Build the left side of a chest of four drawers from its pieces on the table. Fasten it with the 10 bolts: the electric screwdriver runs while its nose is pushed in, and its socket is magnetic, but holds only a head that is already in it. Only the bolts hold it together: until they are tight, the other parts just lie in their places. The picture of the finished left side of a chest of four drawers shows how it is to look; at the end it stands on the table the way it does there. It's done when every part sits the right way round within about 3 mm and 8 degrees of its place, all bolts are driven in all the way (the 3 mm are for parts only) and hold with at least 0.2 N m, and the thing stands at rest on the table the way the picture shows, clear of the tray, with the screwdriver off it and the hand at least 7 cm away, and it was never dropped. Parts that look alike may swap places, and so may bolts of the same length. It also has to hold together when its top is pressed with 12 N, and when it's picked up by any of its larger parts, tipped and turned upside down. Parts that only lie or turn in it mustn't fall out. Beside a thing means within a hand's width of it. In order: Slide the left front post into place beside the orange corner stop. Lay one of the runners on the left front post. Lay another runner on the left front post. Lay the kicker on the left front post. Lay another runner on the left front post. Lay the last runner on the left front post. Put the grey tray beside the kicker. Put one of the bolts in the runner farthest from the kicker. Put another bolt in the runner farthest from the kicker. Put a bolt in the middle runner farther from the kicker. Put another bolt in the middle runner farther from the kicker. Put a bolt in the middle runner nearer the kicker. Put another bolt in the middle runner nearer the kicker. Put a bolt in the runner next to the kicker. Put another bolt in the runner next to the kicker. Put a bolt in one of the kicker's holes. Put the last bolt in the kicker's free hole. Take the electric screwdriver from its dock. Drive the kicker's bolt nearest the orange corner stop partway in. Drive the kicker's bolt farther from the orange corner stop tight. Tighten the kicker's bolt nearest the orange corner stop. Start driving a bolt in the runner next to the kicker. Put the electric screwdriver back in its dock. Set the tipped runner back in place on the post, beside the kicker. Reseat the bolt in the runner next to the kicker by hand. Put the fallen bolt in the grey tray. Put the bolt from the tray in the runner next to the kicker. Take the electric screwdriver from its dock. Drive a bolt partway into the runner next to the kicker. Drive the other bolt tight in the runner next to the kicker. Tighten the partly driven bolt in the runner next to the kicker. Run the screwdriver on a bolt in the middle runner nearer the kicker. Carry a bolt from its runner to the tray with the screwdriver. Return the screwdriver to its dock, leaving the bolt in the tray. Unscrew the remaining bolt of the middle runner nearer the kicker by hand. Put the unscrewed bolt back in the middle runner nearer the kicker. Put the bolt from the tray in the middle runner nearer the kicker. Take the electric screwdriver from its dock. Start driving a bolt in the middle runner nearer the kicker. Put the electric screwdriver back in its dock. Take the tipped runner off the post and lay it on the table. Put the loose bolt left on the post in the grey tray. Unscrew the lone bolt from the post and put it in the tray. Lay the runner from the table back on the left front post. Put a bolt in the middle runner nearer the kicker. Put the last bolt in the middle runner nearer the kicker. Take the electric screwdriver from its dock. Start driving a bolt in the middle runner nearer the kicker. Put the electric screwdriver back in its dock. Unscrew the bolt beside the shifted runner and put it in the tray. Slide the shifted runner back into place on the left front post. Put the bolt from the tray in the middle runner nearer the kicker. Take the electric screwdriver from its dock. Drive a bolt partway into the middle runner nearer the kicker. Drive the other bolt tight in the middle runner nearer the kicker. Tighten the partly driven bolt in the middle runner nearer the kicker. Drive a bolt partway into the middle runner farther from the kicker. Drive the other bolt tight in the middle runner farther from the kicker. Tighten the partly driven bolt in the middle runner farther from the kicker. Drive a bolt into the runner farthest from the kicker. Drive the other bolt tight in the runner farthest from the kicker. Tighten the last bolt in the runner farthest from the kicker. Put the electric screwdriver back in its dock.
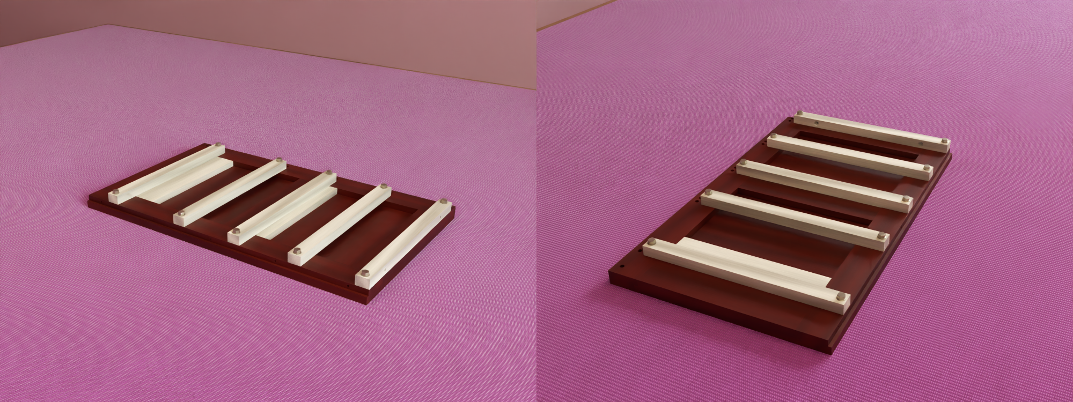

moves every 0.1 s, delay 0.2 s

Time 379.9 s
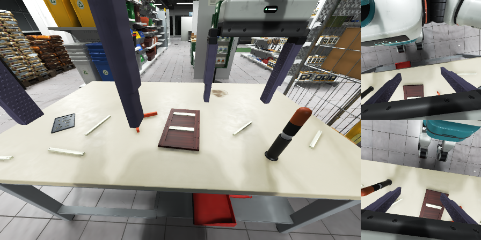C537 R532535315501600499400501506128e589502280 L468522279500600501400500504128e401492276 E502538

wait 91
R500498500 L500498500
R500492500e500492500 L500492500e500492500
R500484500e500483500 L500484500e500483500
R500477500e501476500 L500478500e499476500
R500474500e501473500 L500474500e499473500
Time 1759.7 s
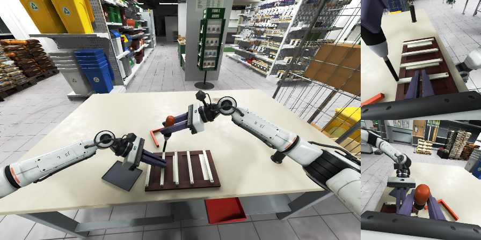C537 R481585348411545509509500600036e594569292 L482621331574567505508499400008e386567269 E496538

R494502501499500497500
R495501501500500497500
R494501501500500497500
R494501501499500497500
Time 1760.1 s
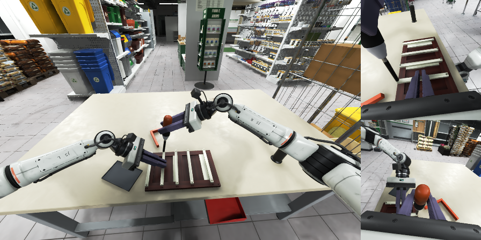C537 R479585348414550508509500600036e592567294 L482621331574567505508499400008e386567269 E496538

R494501501499500497500
R494501501500500497500
R494501501500500497500
R495501501499500497500
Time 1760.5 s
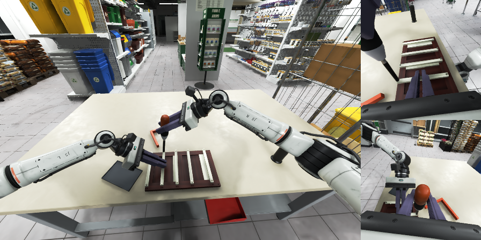C537 R477585348417555508509500600036e589564297 L482621330574567505508499400008e386567269 E496538

R495501501499500497500
R494501501500500497500
R494501501499500497500
R494501501499500497500
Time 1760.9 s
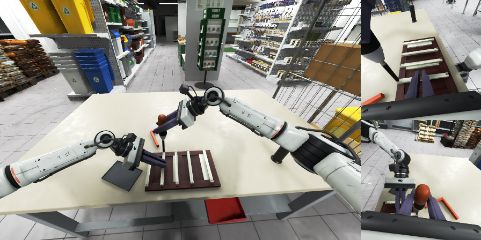C537 R475586348420560507509500600036e586562299 L482621330574567505508499400008e386567269 E496538

R494501501500500497500
R497502501500501498500
R499504501
R500505501
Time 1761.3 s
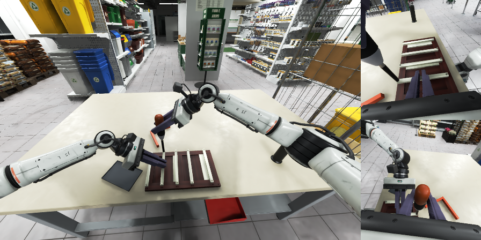C537 R472586348424564507509500600036e582559301 L482621330574567505508499400008e386567269 E496538

R500506501
R500506501
R500506501
hold
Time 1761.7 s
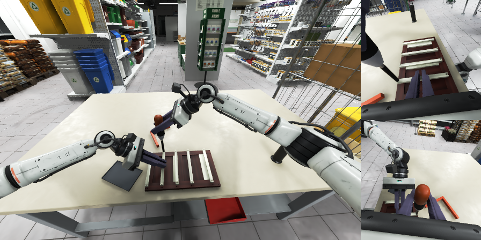C537 R472587349424565508510500599036e582559301 L482621331574567505508499400008e386567269 E496538

hold
hold
hold
R500505500
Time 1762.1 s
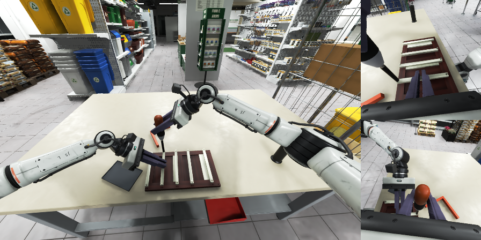C537 R472587349424565508510500599036e582559301 L482622331574567505508499400008e386567269 E496538

hold
hold
R500505501
hold
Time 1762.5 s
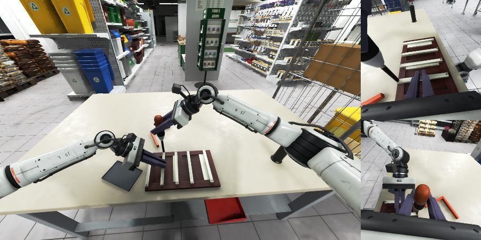C537 R472587349424564508510500599036e582559301 L482621331574567505508499400008e386567269 E496538

R500505501
hold
R500505501
hold
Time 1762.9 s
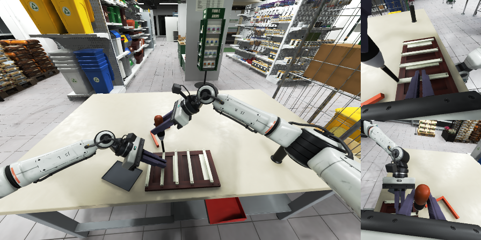C537 R472587349424564508510500599036e582559301 L482621331574567505508499400008e386567269 E496538

hold
hold
R500505501
hold
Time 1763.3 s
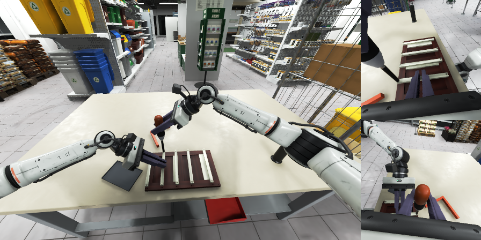C537 R472587349424564508510500599036e582559301 L482621331574567505508499400008e386567269 E496538

hold
R500505501
hold
hold
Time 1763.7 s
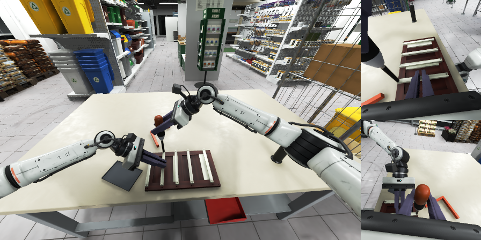C537 R472587349424564508510500599036e582559301 L482621331574567505508499400008e386567269 E496538

hold
R500505500
hold
R500505501
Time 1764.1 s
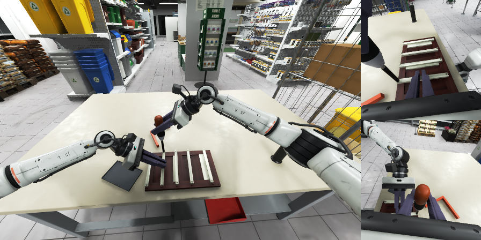C537 R472588349424564507510500599036e582560301 L482621331574567505508499400008e386567269 E496538

hold
hold
hold
hold
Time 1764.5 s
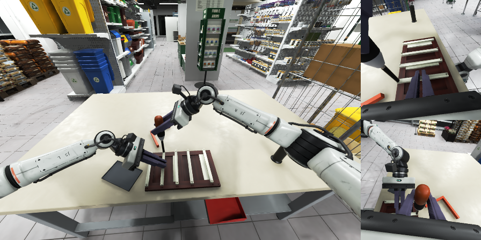C537 R472588349424564507510500599036e582560301 L482621331574567505508499400008e386567269 E496538

hold
hold
hold
hold
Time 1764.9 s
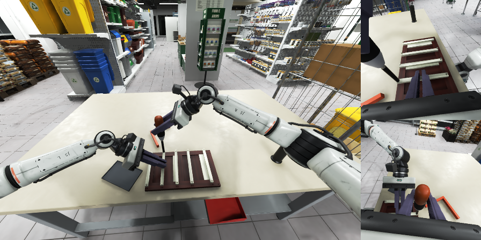C537 R472588349424564507509500600036e582560301 L482621331574567505508499400008e386567269 E496538

hold
hold
hold
hold
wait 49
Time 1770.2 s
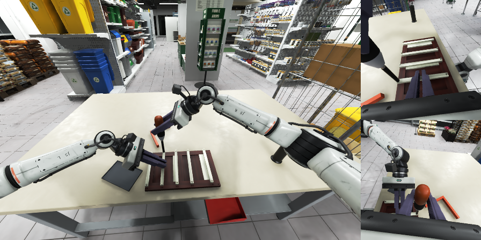C537 R472588349424564508510500599036e582560301 L482621331574567505508499400008e386567269 E496538

hold
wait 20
R500503501
R500501501
R500499501
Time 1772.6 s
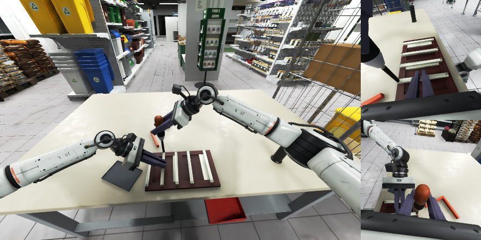C537 R472588349424564508510500599036e582560301 L482621331574567505508499400008e386567269 E496538

R500498500
R500497500
R500495501
R500491501
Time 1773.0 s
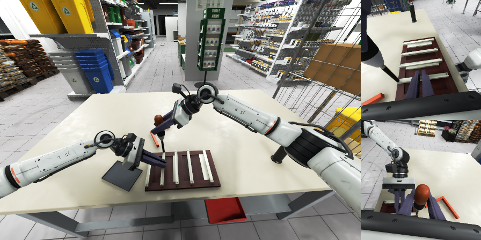C537 R472587349424564508510500600036e582559301 L482621331574567505508499400008e386567269 E496538

R500487501
R500487500
R500487500
R504488500500499501500 L499502498
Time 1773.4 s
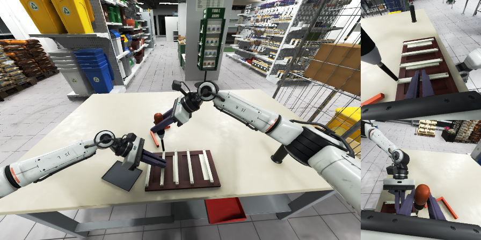C537 R472584349424564508510500599036e582558301 L482621330574567505508499400008e386566269 E496538

R512491500500499503500e513498496 L499494498
R525495500501500507500 L505487500
R539497498501500510500 L515484501
R546499498501500512500 L526491501
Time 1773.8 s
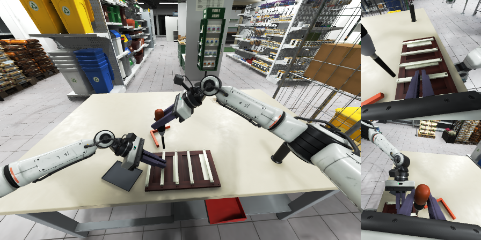C537 R474579349423563507509500600036e584556301 L482621330574567504508498400008e385566268 E496538

R545499499501500512500 L534500502
R533503499501500508500 L531506502
R518507500500500504500 L519510501
R505507500 L507512500
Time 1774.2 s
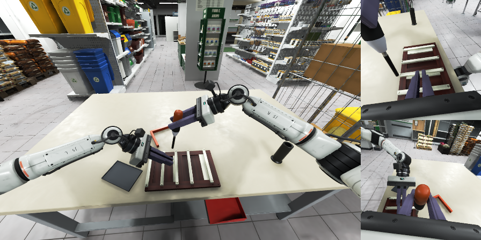C537 R492579348413549509510500600036e601564290 L492617331573568504507498400008e390565274 E496538

R501505500 L502512499
R500503500 L500509500
R500502500 L500505500
R500502500 L499507499
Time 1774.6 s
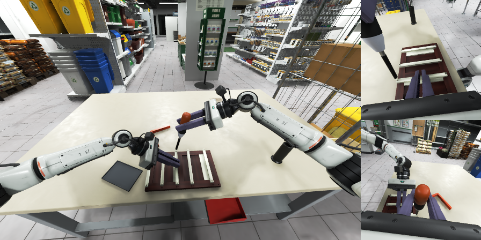C537 R497582348412546509510500600036e604566287 L498622331574568504508498400008e394568276 E496538

hold
hold
hold
hold
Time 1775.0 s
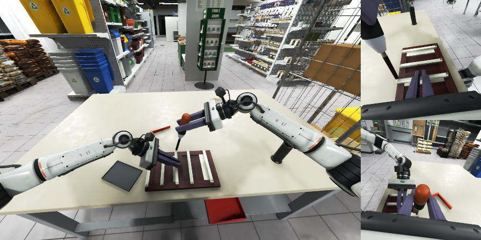C537 R497583348412546509510500600036e604567287 L498622331574567505508499400008e394568276 E496538

hold
hold
hold
hold
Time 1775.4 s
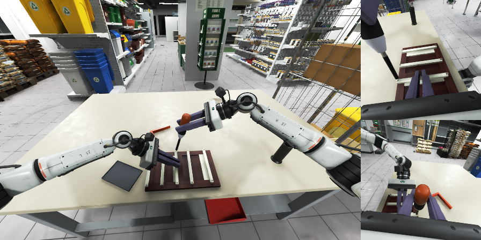C537 R497583348412546509510500600036e604567287 L498622331574567505508499400008e394569276 E496538

hold
hold
hold
hold
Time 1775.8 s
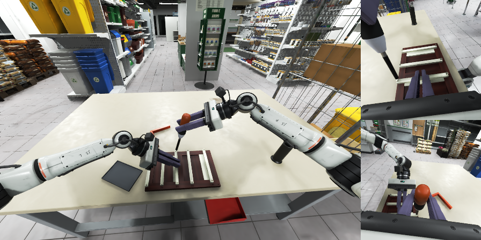C537 R497583348412546509510500600036e604567287 L498622331574567505508499400008e394569276 E496538

hold
hold
hold
hold
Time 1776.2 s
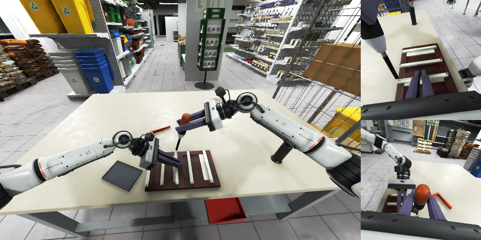C537 R497583348412546509510500600036e604567287 L498622331574567505508499400008e394569276 E496538

hold
hold
hold
hold
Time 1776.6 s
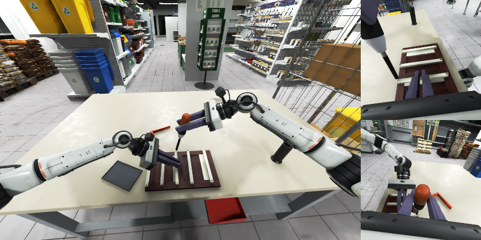C537 R497583348412546509510500600036e604567287 L498622331574567505508499400008e394569276 E496538

hold
hold
hold
hold
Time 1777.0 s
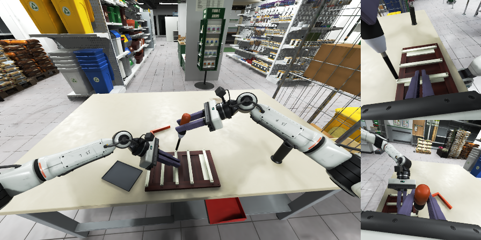C537 R497583348412546509510500600036e604567287 L498622331574567505508499400008e394569276 E496538

hold
hold
hold
hold
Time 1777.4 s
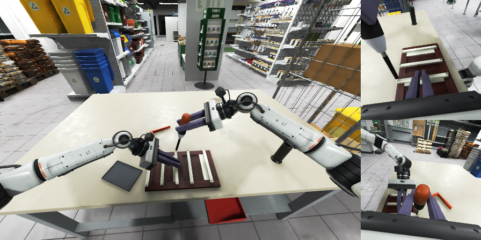C537 R497583348412546509510500600036e604567287 L498622331574567505508499400008e394569276 E496538

hold
hold
hold
hold
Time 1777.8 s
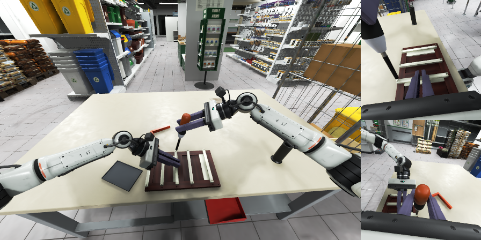C537 R497583348412546509510500600036e604567287 L498622331574567505508499400008e394569276 E496538

hold
hold
hold
hold
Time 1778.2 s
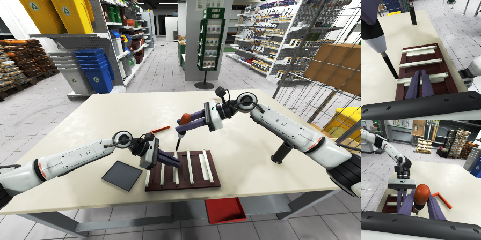C537 R497583348412546509510500600036e604567287 L498622331574567505508499400008e394569276 E496538

hold
hold
hold
hold
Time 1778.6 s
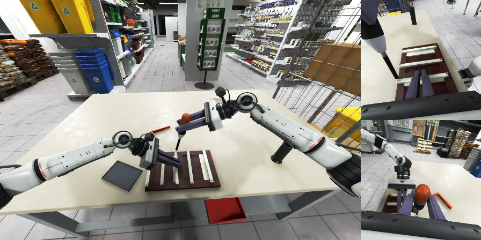C537 R497583348412546509510500600036e604567287 L498622331574567505508499400008e394569276 E496538

hold
hold
hold
hold
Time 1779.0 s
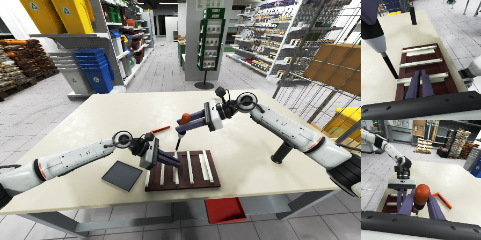C537 R497583348412546509510500600036e604567287 L498622331574567505508499400008e394569276 E496538

hold
hold
hold
hold
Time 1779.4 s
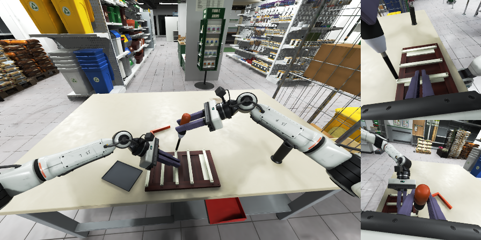C537 R497583348412546509510500600036e604567287 L498622331574567505508499400008e394569276 E496538

hold
hold
hold
hold
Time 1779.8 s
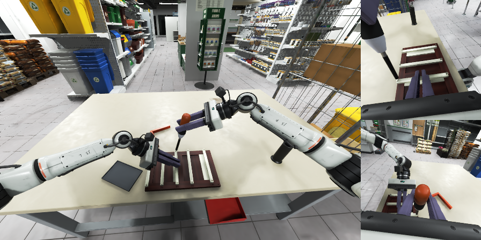C537 R497583348412546509510500600036e604567287 L498622331574567505508499400008e394569276 E496538

hold
hold
hold
hold
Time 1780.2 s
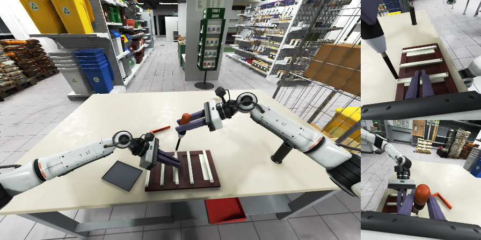C537 R497583348412546509510500600036e604567287 L498622331574567505508499400008e394569276 E496538

hold
hold
hold
hold
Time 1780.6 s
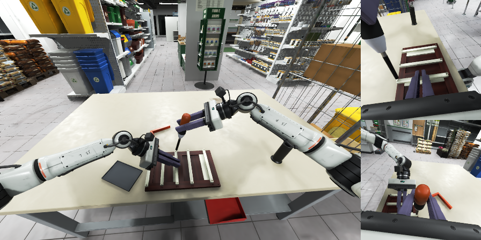C537 R497583348412546509510500600036e604567287 L498622331574567505508499400008e394569276 E496538

hold
hold
hold
hold
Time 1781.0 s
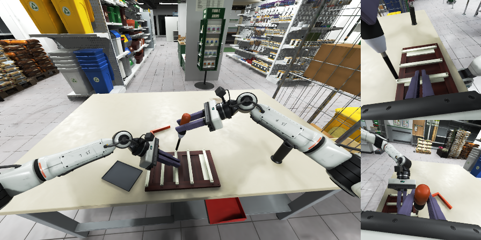C537 R497583348412546509510500600036e604567287 L498622331574567505508499400008e394569276 E496538

hold
hold
hold
hold
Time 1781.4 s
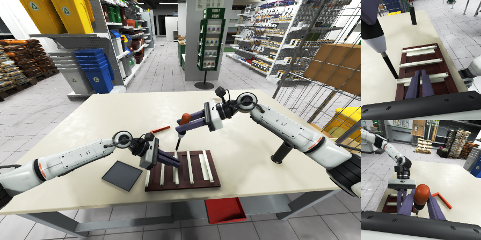C537 R497583348412546509510500600036e604567287 L498622331574567505508499400008e394569276 E496538

hold
hold
hold
hold
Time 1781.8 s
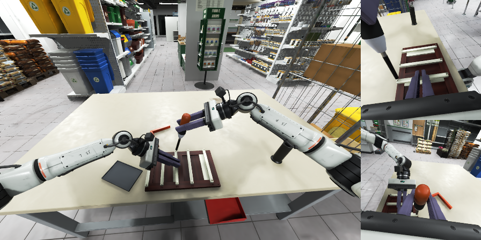C537 R497583348412546509510500600036e604567287 L498622331574567505508499400008e394569276 E496538

hold
hold
hold
hold
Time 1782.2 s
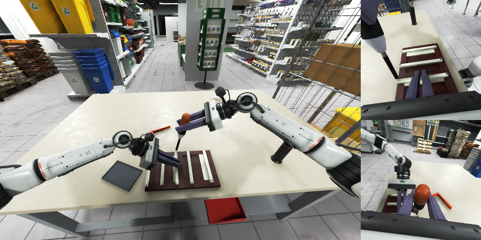C537 R497583348412546509510500600036e604567287 L498622331574567505508499400008e394569276 E496538

hold
hold
hold
hold
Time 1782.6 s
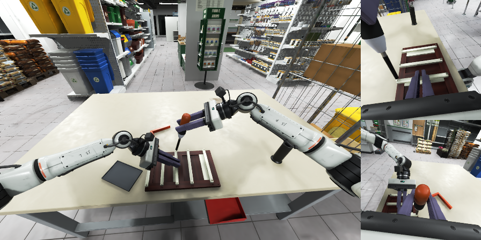C537 R497583348412546509510500600036e604567287 L498622331574567505508499400008e394569276 E496538

hold
hold
hold
hold
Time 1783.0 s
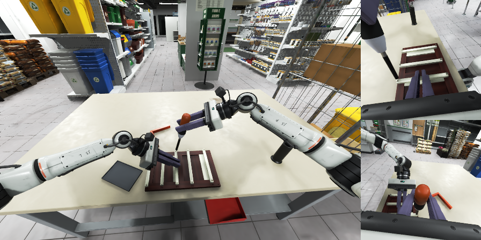C537 R497583348412546509510500600036e604567287 L498622331574567505508499400008e394569276 E496538

hold
hold
hold
R500502500
